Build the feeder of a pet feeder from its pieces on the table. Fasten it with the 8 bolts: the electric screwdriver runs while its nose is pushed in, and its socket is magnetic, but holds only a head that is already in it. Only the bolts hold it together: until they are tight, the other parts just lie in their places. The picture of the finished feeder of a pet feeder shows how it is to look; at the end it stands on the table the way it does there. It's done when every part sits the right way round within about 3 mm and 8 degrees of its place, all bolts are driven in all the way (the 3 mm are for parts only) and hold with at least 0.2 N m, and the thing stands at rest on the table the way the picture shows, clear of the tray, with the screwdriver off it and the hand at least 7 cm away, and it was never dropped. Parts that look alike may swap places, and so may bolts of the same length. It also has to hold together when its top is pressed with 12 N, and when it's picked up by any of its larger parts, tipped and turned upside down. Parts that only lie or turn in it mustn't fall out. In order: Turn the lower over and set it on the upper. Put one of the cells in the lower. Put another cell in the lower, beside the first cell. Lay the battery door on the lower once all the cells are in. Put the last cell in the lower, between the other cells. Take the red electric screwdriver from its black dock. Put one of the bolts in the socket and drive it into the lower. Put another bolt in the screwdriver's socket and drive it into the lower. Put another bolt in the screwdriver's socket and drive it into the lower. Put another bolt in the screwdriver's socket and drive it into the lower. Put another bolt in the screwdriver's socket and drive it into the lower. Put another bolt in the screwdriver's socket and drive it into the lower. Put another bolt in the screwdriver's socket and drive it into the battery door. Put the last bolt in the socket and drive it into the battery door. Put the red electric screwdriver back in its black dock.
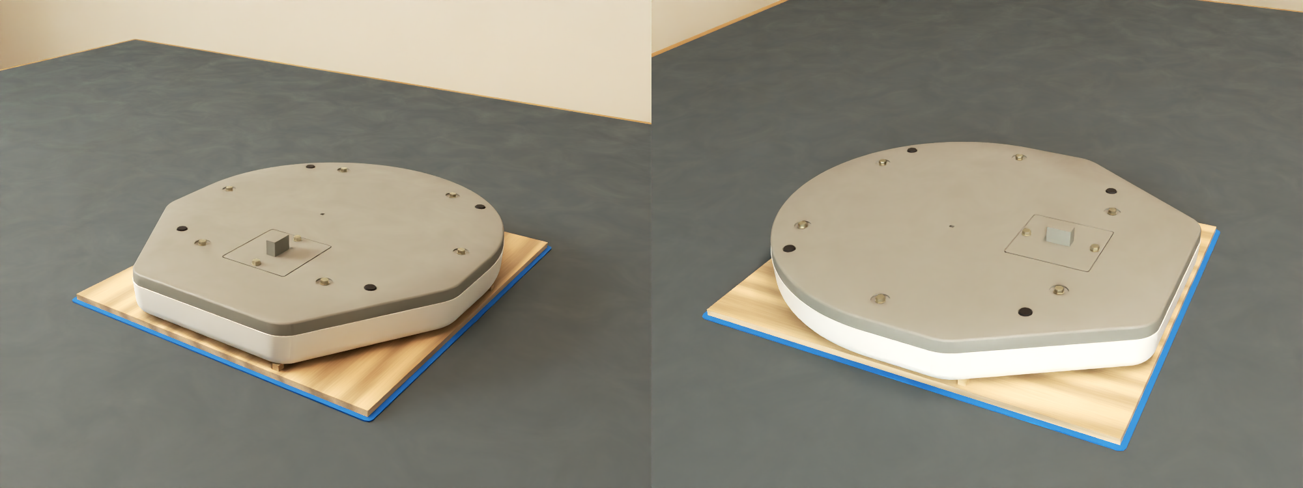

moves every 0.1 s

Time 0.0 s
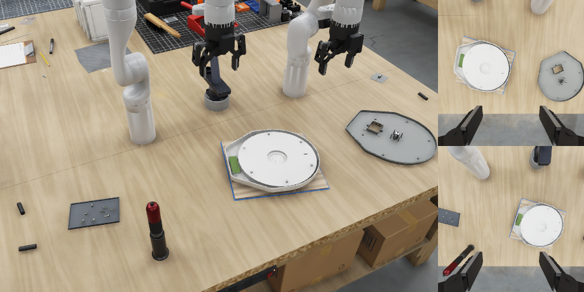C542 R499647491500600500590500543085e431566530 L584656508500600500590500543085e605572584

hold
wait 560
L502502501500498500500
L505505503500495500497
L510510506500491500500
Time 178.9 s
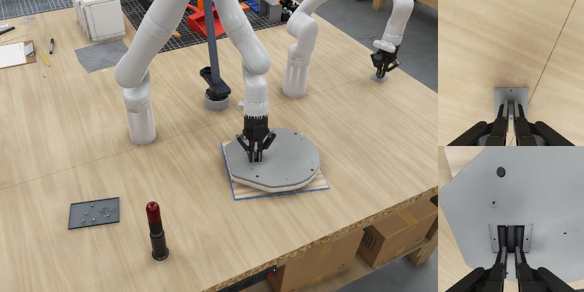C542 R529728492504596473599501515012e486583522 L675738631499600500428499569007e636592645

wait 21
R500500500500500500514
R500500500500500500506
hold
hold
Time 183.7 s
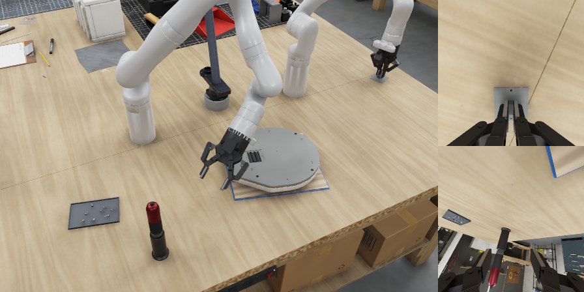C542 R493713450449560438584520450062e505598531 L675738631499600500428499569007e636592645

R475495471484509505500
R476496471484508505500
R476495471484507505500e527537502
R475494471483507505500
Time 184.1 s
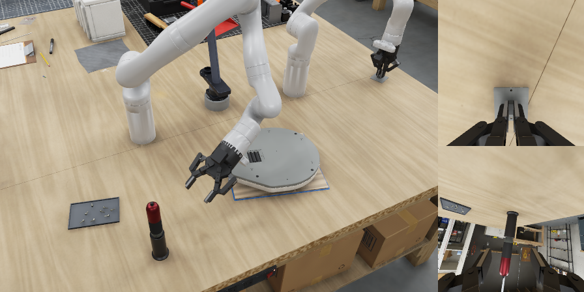C542 R482711437437541434576513436062e516612530 L675738631499600500428499569007e636592645

R475494471483507505500
R475495470484506505500
R474498470487504504500
R474501472491503503500
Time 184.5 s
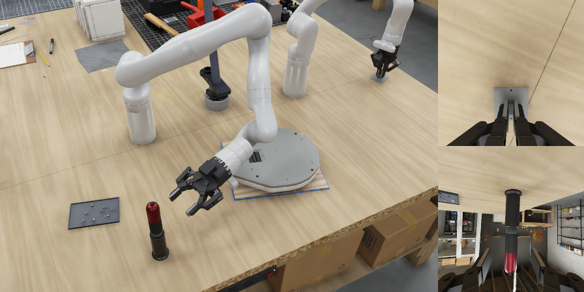C542 R471709425429522433569503428062e525629526 L675738631499600500428499569007e636592645

R475502474495501501500
R475503476497500500500
R478504479
R482504483
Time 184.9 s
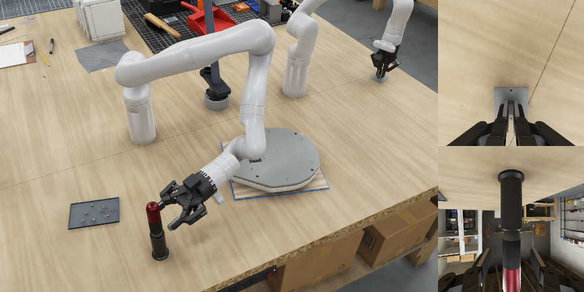C542 R461710414428517433568500427062e527636518 L675738631499600500428499569007e636592645

R489503488
R493502492e501505496
R496502496
hold
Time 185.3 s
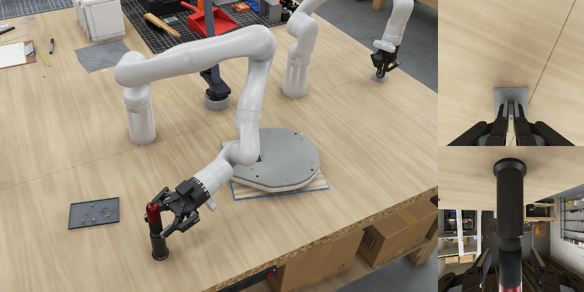C542 R457711411428517433568500427062e527638515 L675738631499600500428499569007e636592645

hold
R501499501500500500460
R501499501500500500460
R501500500500500500460
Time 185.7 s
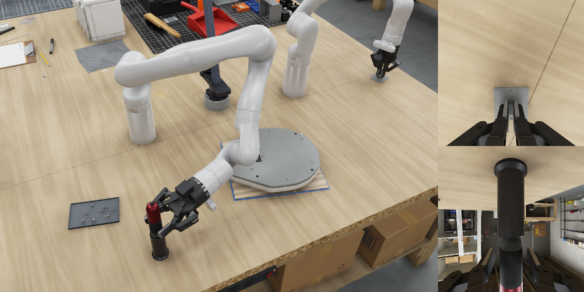C542 R457711411428517433568500427041e527638516 L675738631499600500428499569007e636592645

R500500500500500500478
hold
hold
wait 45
Re498496495
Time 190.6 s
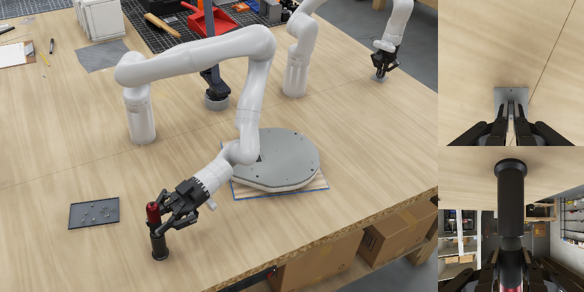C542 R457711411428517433568500427033e527638516 L675738631499600500428499569007e636592645

Re493489487
Re490484481
R499501499e488482478
Re486483476
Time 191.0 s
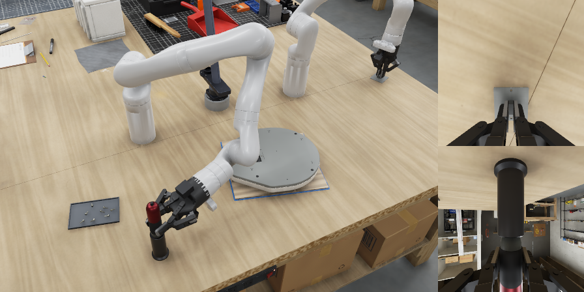C542 R457711411428517433568500427033e524633509 L675738631499600500428499569007e636592645

Re485483476
Re485485475
Re484486475
Re483488474
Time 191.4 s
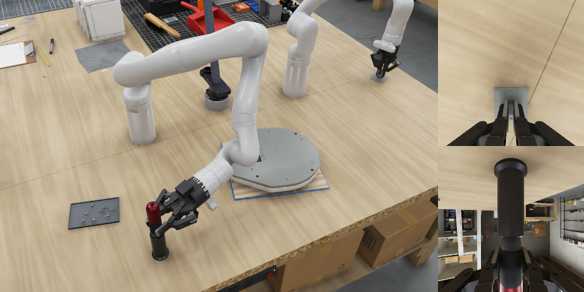C542 R457711411428517432568500427033e518627499 L675738631499600500428499569007e636592645

Re483489474
R500501499e482491474
Re482492474
Re482493476
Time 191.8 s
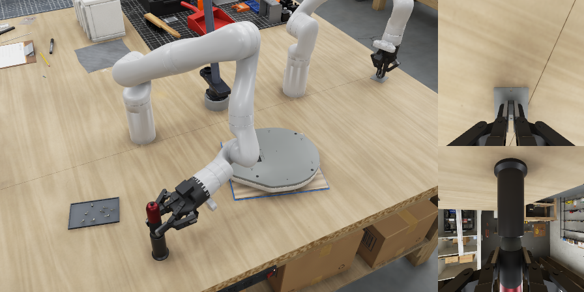C542 R457711411428517433568500427033e510622489 L675738631499600500428499569007e636592645

hold
hold
hold
hold
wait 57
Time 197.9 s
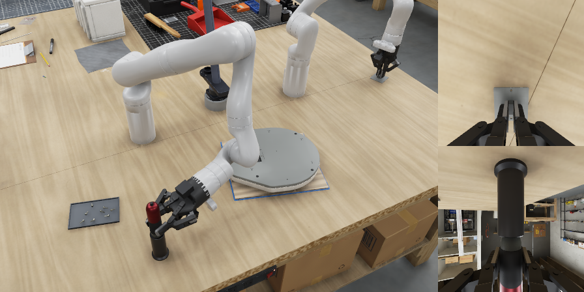C542 R457711411428517433568500427033e508621486 L675738631499600500428499569007e636592645

R500497499 L500497500
R500491499 L500491500
R500478499500500500500 L499481497
R500465500 L497470492
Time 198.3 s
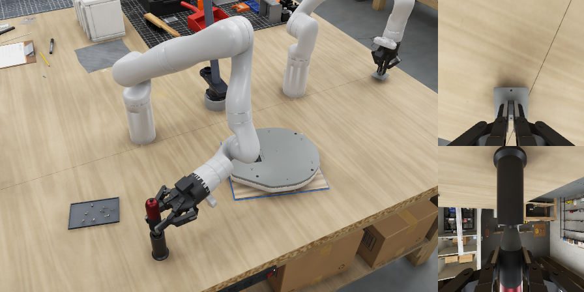C542 R457705411428517433568500427033e506618487 L675733630499600500428500569007e633590645

R500455500 L492468479500502500500
R500449500 L486476465500503501500
R500449502500502499500 L480486453500504501500
R500453505502504496500 L480490451501505501500
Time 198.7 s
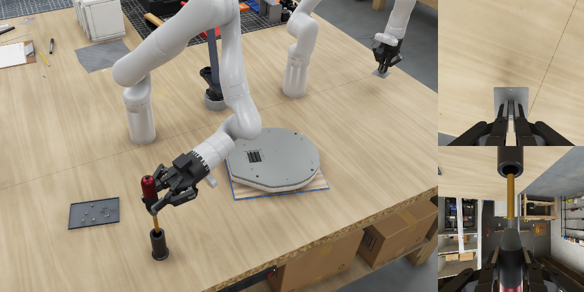C542 R458685411427519434567500426033e496602493 L669723615499600500431499572007e626582636

R500467508503507493500 L479492451500505501500
R500485511504511490500 L478493452500505501500
R501500513506514489500 L476494453500505501500
R501504513506514489500 L475495454500505501500
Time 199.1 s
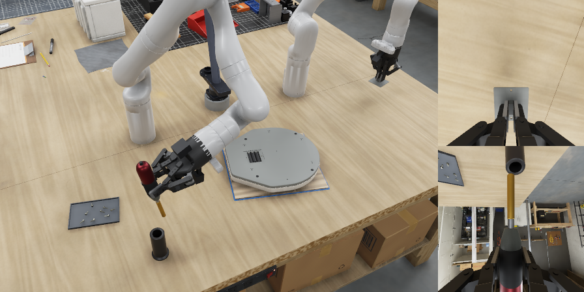C542 R458679416422535448555496416033e486592496 L659720595498600502436498577007e624578624

R501505513506514488500 L474494455499505500500
R501506513505515488500 L474494455499505500500
R502505512505515488500 L472494456500504501500
R503505513505515488500 L470495456500505501500
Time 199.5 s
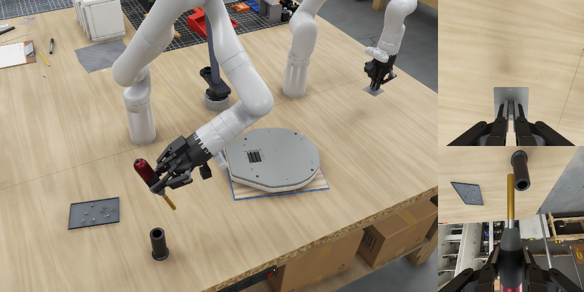C542 R459681422421551467535495407033e481590493 L647718577498600502442497581007e621575613

R502505513504515487500 L467496457500505501500
R502506512504515487500 L467496458500505501500
R501505512503515488500 L468494458500505501500
R502505513503515488500 L466495459499505501500
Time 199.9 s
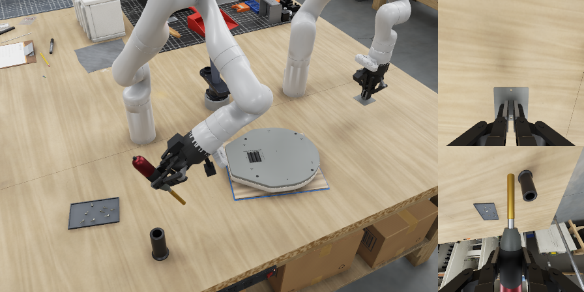C542 R460684427427567487514495401033e476589490 L633716559497600502448497585007e618574603

R502505513502515488500 L464496459499505501500
R502505513501516488500 L463496460500505501500
R502505513501516489500 L462496461500505501500
R503504513500516489500 L461497464500505501500
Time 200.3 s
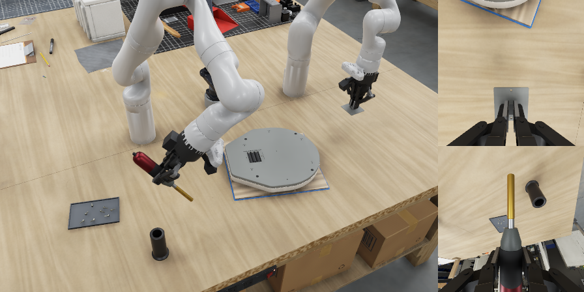C542 R461686433438578503491496401033e470587488 L617714543496600503454496589007e616574592

R503504513500516489500 L461497466500505501500e499504476
R503503512499517490500 L460498468500505501500
R502503512499518491500 L458499469499505501500
R503503512499518492500 L456499470499505501500
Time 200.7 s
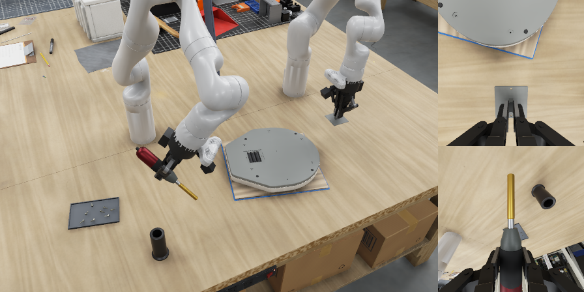C542 R462687438452586515466498406033e465585487 L600714530496600503461496592007e615576581

R503503512498518493500 L456499471499505501500
R504502511498517493500 L456499472500505501500
R504502510498518494500 L455499473500505501500
R504502510498518495500 L453499473500505501500
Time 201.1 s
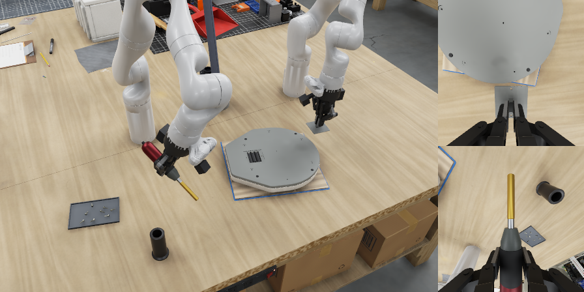C542 R464689443465591523442499418033e460582488 L581713518495600503467495594007e610578568

R505502511498518496500 L453500474500505501500
R505501510498519496500 L453500475500505500500
R506502509499519497500 L453501477499505501500
R506501509500519498500 L451501478499505501500
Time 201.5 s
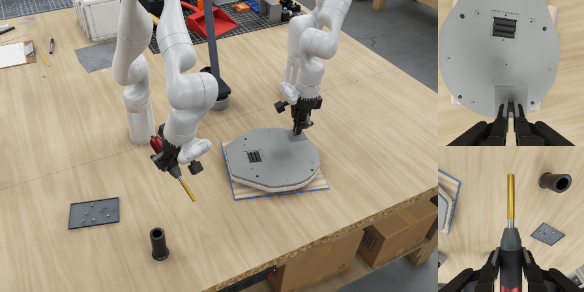C542 R466690447477593529422500437033e458581489 L561713508495600503474495597007e602583555

R506500509500519498500 L450502479499505501500
R505500508501519499500 L447502481500505500500
R506500508502519500500 L448503483500504500500
R508499508504518500500 L450504484500504501500
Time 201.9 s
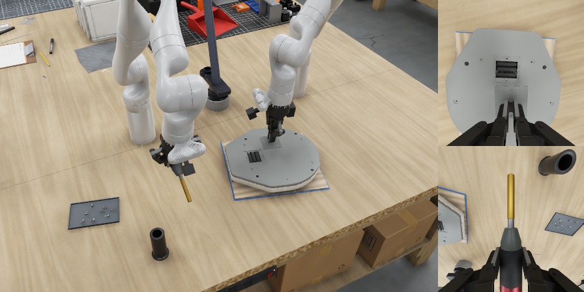C542 R469690451487592536408502461033e457581489 L539714500494600504481495598007e591588543

R507499507504518500500 L459510487499504501500
R507500506505519501500 L471520491499503501500
R507500506506519501500 L483524495
R507499505507518500500 L493521497e496513486
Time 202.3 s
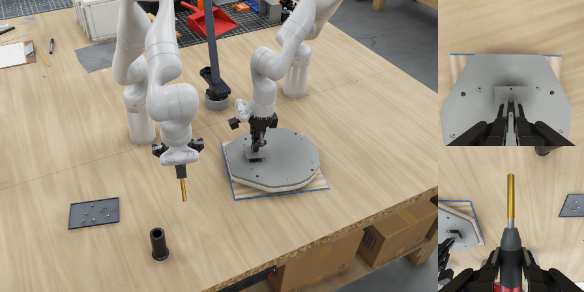C542 R472690453497589545401502488033e457582486 L528722497494600504484495599007e582595534

R507498504507517499500 L498512499
R508498504508517499500 L501506500500500500500
R507499504509517498500
R507498504509517497500
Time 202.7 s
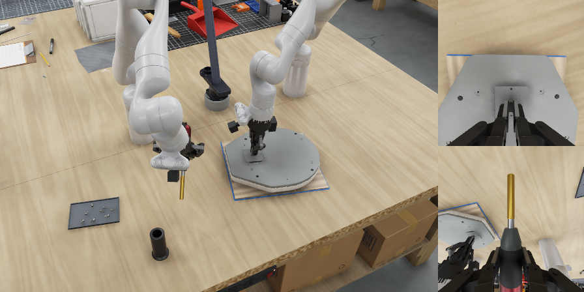C542 R475690455511584554401504513033e456585481 L528724497494600504484495599007e582597532

R507497503510517497500
R508497503511516497500
R508497502511516496500
R508497503511515495500
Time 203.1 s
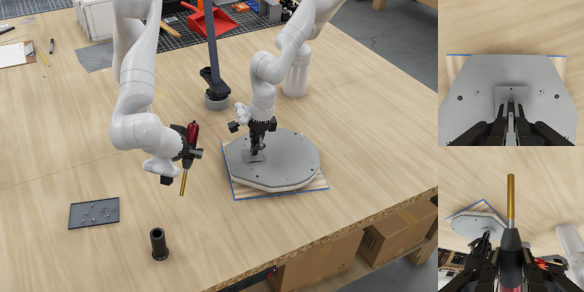C542 R478689456529574561407505537033e453588475 L528724497494600504484495599007e582597532

R507497503511515495500
R508497502510515494500
R508496502510515493500
R508496501510515492500
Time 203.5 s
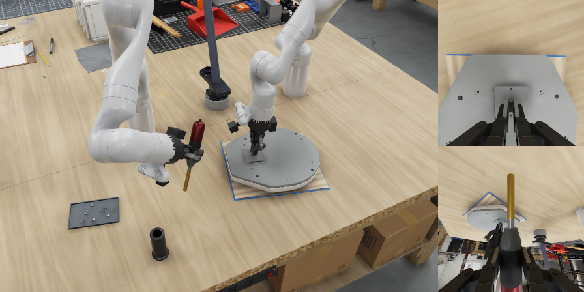C542 R482687457548561563418506557033e449591470 L528724497494600504484495599007e582597532

R508497500510515492500
R508497500511514491500
R508496501510514491500
R508497501510514491500
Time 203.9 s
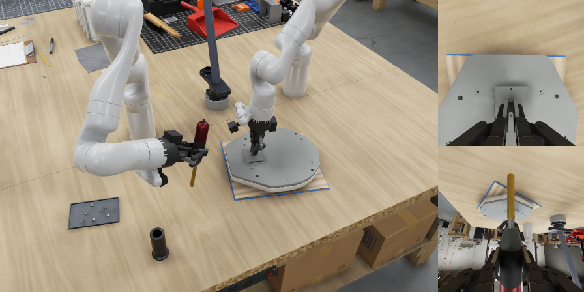C542 R485686457568545559433506574033e443594465 L528724497494600504484495599007e582597532

R508497500510514491500
R507496499510514490500
R507496499509514490500
R507497500509513491500
